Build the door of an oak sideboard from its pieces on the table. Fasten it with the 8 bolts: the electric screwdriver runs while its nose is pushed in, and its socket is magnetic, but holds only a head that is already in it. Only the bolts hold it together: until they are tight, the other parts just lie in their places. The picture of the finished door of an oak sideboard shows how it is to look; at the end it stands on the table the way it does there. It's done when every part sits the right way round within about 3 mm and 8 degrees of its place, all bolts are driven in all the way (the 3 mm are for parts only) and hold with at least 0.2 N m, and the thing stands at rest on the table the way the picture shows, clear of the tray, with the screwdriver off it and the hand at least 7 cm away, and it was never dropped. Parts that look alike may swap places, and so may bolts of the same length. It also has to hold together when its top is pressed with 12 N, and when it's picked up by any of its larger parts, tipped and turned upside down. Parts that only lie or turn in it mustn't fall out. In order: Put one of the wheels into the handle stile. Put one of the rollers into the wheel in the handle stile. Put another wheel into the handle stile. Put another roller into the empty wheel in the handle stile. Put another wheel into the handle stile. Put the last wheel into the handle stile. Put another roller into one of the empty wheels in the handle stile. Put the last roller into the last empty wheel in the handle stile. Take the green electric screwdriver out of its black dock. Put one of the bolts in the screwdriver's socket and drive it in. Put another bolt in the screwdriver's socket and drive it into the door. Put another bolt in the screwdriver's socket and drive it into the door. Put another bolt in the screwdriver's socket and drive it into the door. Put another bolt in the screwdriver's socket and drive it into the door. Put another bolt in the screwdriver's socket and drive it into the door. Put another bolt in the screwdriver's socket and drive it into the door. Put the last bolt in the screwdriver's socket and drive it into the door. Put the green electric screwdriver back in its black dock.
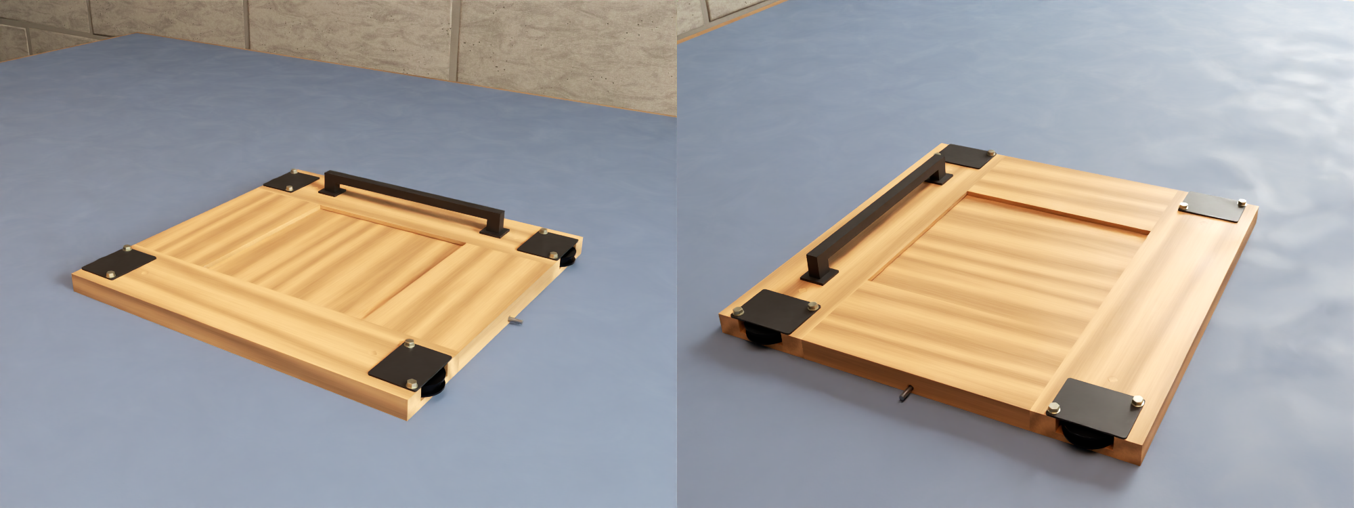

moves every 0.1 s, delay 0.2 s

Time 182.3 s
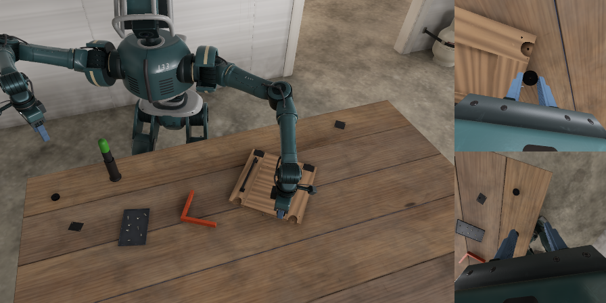C547 R339708460499600500428500569056e301662524 L546758415500600503470503405030e547684487

B505484493
B505487494
B504489495
B503491496
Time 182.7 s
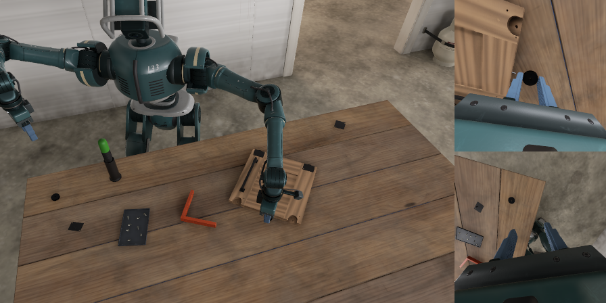C547 R329708460499600500429500571056e292662525 L535758410501600503467503405030e538684483

B502494497
B501497498
hold
hold
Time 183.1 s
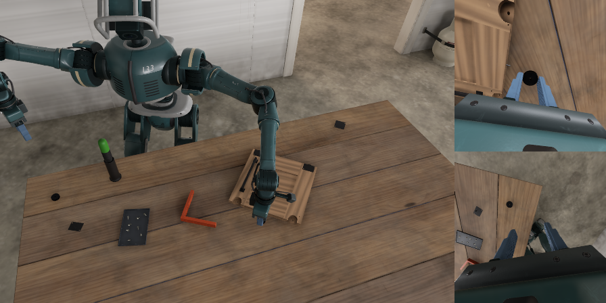C547 R325708460499600500430500572056e287662526 L530758408501600503466503406030e533684480

hold
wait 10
R500501500500500500486 L501500500
R501503497500498500500 L505499502500502500500
R503507494500496500500 L511498504500504500500
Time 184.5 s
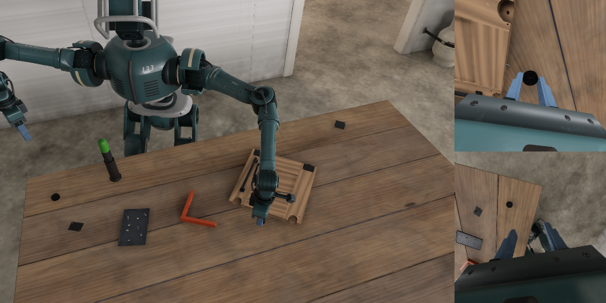C547 R325708460499600500430500572056e287662526 L530758408501600503466503406030e532684480

R507515491500493500500 L520499505500507500500
R509524489500490500500 L529500507500510500500
R510532485500487500500e502510482 L536504509500512500500
R511537482500485500500 L539507510500514500500
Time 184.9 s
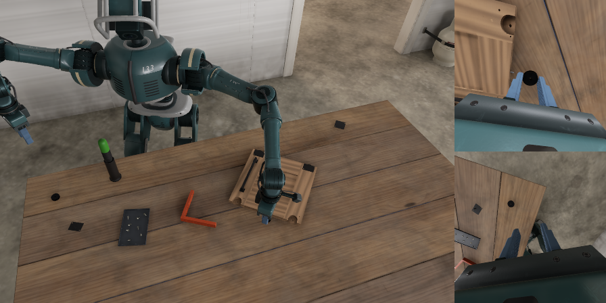C547 R327713457499600500425500566042e288662524 L537758410501600504459504409030e533684481

R510540481500485500500 L537510509500513500500
R508540482499485499500 L530511507499511500500
R507542482499485499500 L521509505499509499500
R507543482500485500500 L512505503500505499500
